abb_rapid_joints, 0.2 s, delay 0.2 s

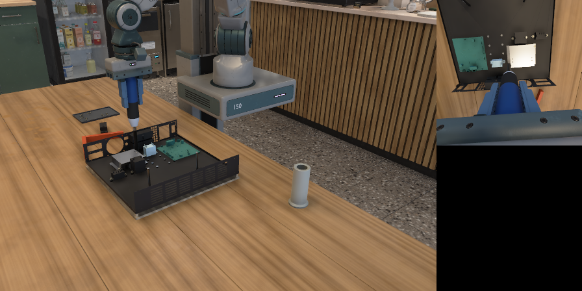R joints 48 27 -33 109 20 49 -93, 190 -453 948, 0 -1 -100, 4 -100 1, 32. Torso joints 500. Base. Camera 1146 -868 1304, -72 54 -43, 59 80 0
MoveAbsJ [47.8,27.3,-33.0,109.2,19.6,49.1,-93.1], vmax, fine, tool0;
g_MoveTo 32.5;
Set_torso [500.4];
Set_base [0.0,0.0,0.0];

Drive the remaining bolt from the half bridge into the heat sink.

MoveAbsJ [47.8,27.6,-32.8,109.2,19.7,48.8,-93.0], vmax, fine, tool0;
g_MoveTo 0.0;
Set_base [0.0,-0.1,0.0];
